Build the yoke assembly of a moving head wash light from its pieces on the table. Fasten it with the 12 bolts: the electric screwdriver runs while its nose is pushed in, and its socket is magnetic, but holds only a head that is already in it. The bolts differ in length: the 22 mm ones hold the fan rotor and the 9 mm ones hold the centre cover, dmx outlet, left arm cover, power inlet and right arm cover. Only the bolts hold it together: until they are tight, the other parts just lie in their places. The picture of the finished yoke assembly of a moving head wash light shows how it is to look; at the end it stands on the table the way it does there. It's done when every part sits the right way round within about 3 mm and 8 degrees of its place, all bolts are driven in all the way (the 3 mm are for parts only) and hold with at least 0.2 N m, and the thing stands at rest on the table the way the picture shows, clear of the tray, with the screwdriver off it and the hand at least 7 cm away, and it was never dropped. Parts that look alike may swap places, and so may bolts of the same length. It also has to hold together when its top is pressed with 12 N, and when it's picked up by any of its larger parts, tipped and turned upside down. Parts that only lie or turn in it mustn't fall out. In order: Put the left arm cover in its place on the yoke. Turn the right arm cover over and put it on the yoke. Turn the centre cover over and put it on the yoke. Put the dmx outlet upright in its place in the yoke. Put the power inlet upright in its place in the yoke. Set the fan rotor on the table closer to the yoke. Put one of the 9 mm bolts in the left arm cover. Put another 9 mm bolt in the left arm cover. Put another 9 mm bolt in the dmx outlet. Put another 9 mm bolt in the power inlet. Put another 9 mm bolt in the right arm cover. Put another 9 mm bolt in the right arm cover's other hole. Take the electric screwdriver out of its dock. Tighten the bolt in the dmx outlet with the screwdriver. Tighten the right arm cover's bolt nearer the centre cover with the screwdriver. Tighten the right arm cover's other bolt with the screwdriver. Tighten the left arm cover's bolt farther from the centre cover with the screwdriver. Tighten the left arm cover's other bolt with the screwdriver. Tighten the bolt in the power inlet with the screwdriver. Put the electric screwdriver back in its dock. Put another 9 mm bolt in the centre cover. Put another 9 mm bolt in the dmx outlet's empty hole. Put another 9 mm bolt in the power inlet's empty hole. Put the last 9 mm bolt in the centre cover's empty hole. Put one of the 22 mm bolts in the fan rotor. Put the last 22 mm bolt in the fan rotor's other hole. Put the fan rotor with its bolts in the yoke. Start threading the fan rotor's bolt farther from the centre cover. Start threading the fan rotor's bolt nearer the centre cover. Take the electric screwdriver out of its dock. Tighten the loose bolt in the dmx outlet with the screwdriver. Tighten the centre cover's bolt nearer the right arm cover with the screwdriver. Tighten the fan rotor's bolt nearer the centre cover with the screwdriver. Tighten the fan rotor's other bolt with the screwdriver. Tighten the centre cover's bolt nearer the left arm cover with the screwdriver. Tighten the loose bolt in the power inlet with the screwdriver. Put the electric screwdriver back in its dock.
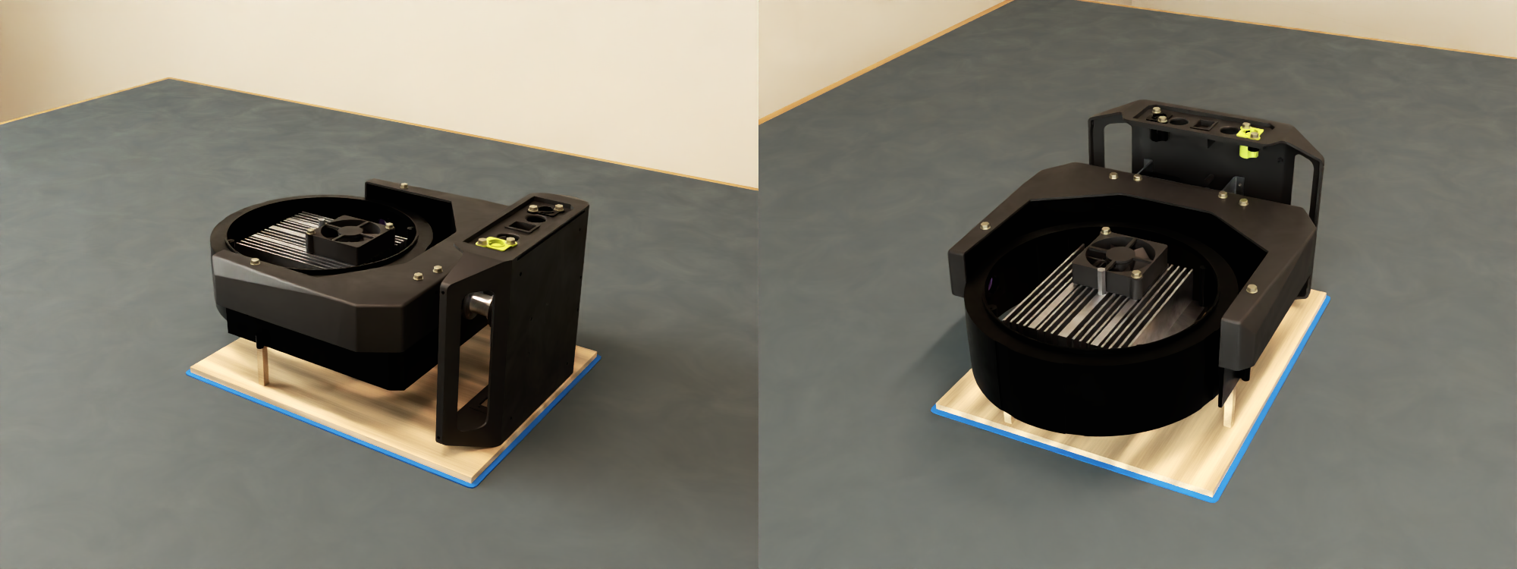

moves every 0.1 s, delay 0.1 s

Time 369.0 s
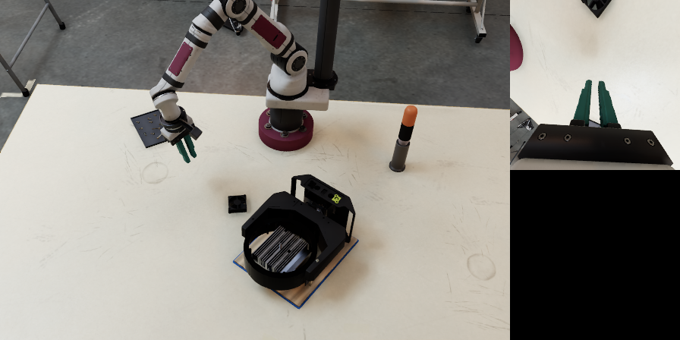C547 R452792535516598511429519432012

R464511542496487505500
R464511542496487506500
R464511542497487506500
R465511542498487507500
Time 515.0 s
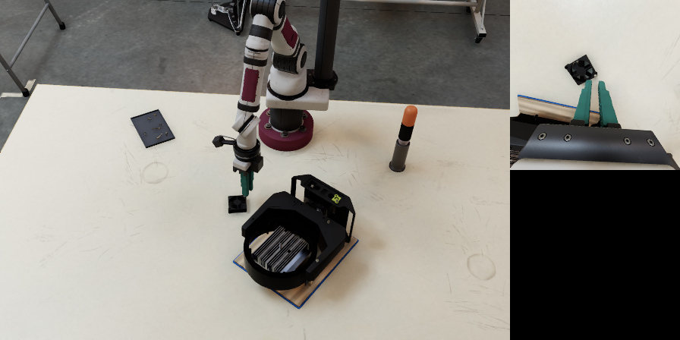C547 R495803515500600499550501587012

R495510503
R496510502
R498507501
R500504500
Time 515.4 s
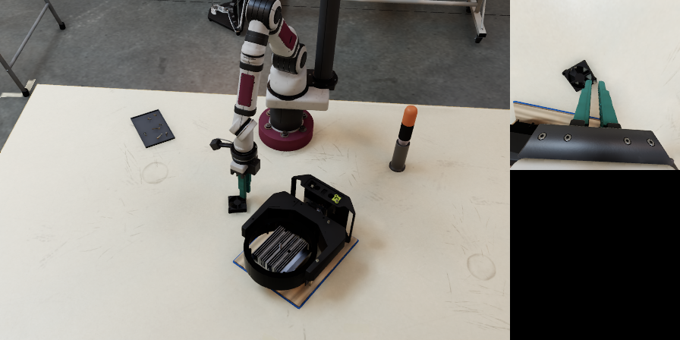C547 R494807516501600499550500587012

hold
R500501500
hold
R500500500500500500488
R500500500
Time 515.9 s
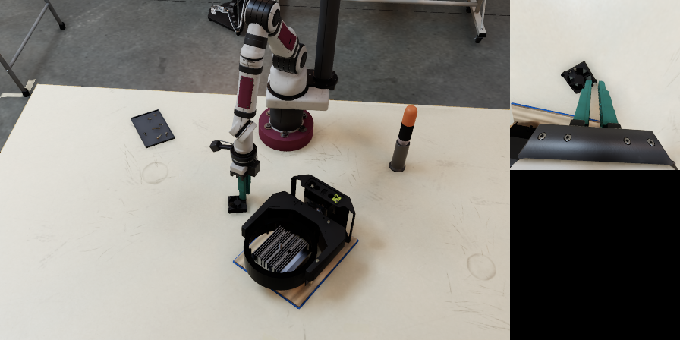C547 R493809516500600499550500587012

hold
hold
hold
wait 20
R500497500
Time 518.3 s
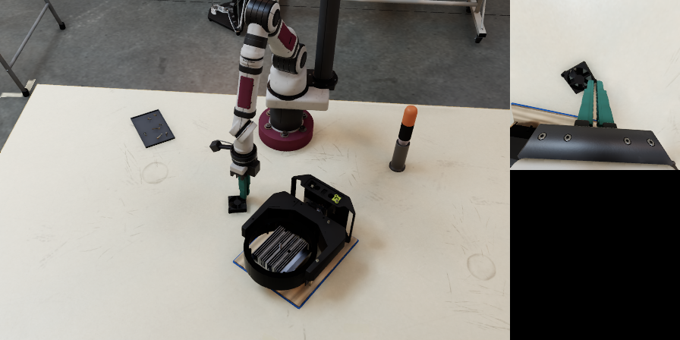C547 R493809516500600499550500587004

R500492500
R500487500
R500484500
R505480496500491500500
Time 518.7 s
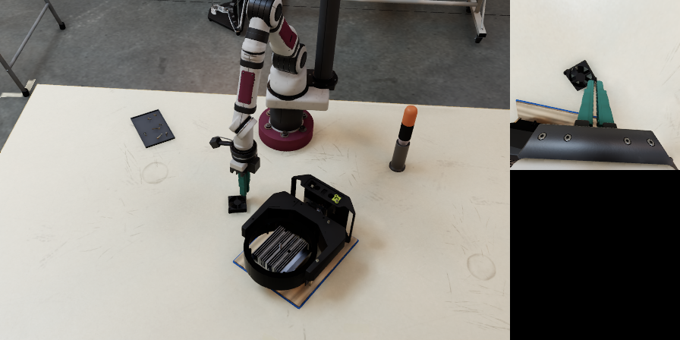C547 R493804516500600499550501587004

R511475490501478501500
R517471485501468501500
R521470482500462500500
R524468480499460500500
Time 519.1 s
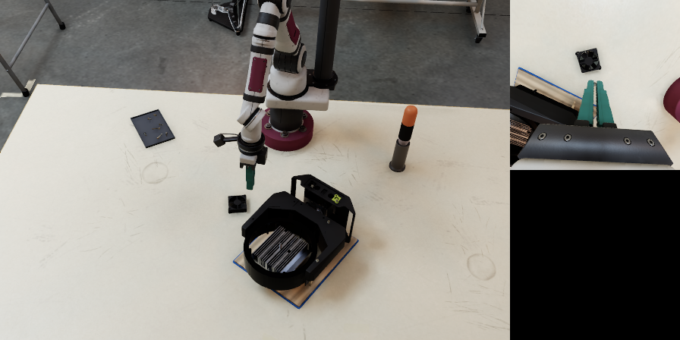C547 R498793511498600500517501598004

R526466479499459500500
R528468476500459500500
R530474473500459499500
R533483472500459498500
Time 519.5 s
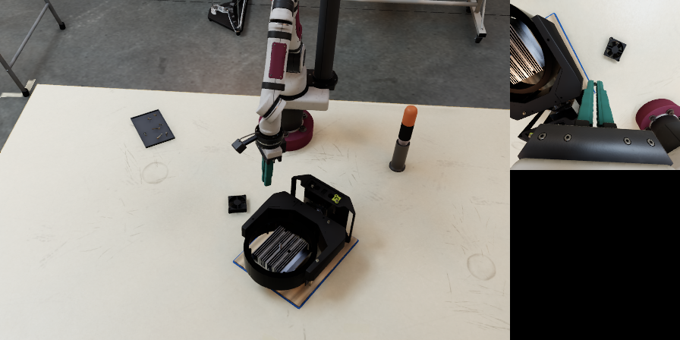C547 R508780502498600498459500591004

R535491473501459498500
R531501477501464498500
R525509484501471498500
R516512490500481499500
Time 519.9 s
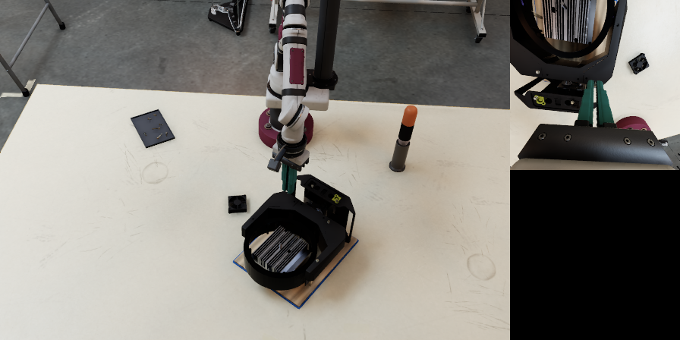C547 R521777491500600500417500556004

R507511496
R502508499
hold
hold
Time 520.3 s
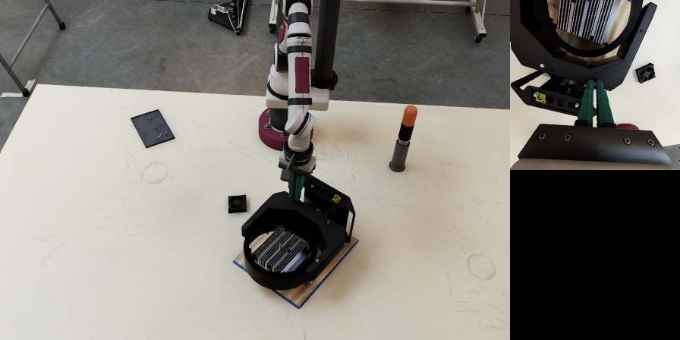C547 R524781490500600500411500546004

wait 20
R499501500
R499502500
R500503500
hold
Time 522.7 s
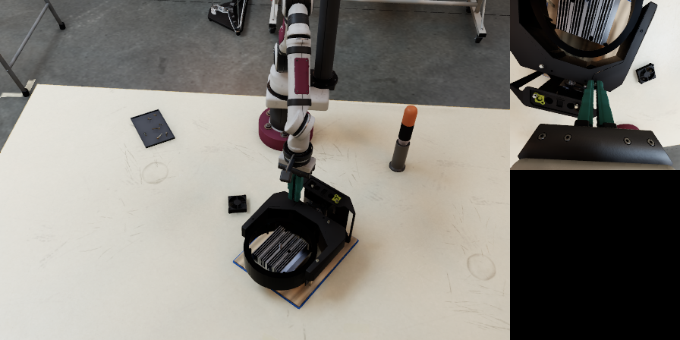C547 R524782490501600500411500547004

R500502500
R500502500
R500502500
R500502499
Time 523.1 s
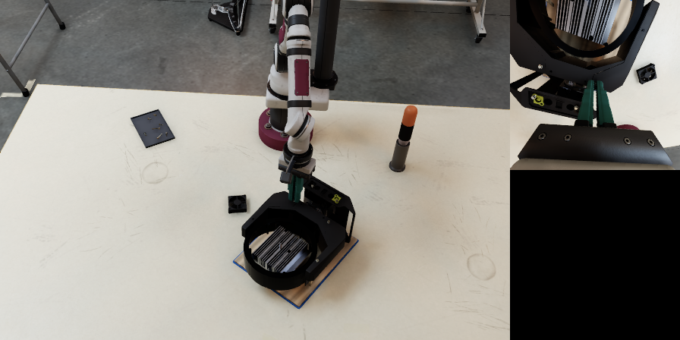C547 R524783490500600500412500547004

hold
hold
R500500500
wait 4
R500500500500498500500
R500501500500493500500
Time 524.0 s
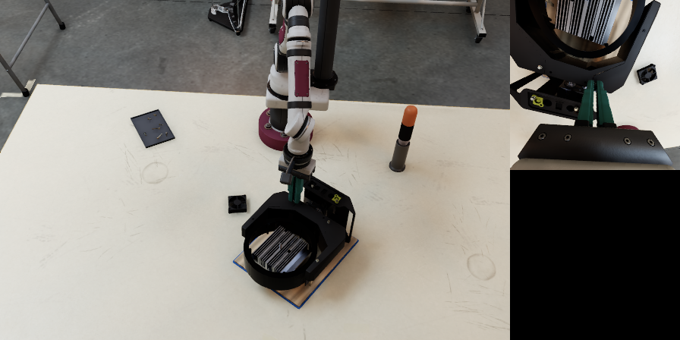C547 R524783490500600500411500546004

R500501499500491500500
R500501499
R500502500
R500502499
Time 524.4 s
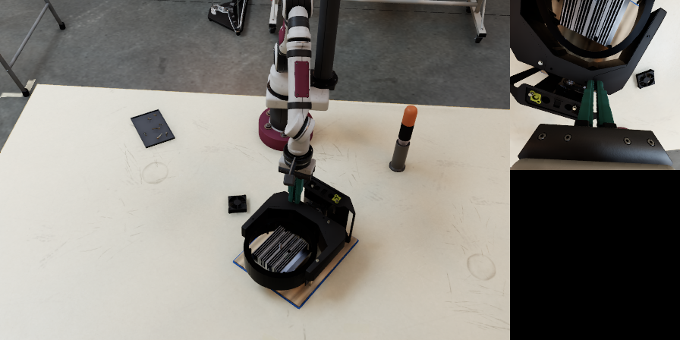C547 R524783489501600500408500538004

hold
R500501499
R500501500
hold
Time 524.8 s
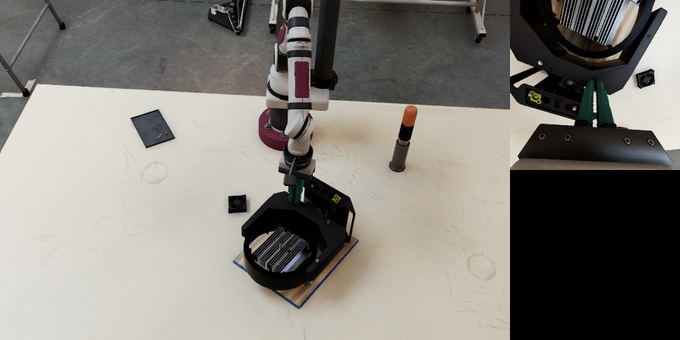C547 R524783489501600501408500538004

hold
R499501500
hold
R499502500
hold
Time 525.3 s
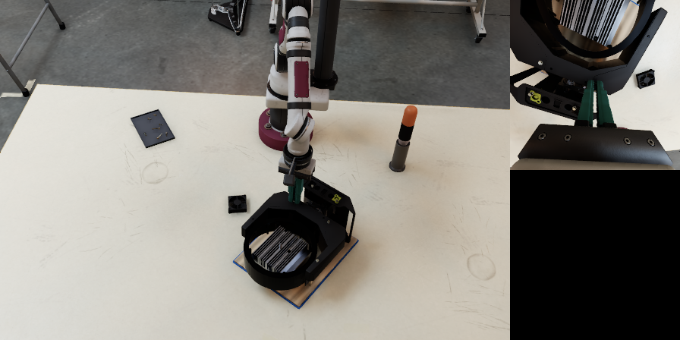C547 R524783489501600500408501538004

R500503500500503500500
R500503500500514500500
R500503500500533500500
R500502500500548500500
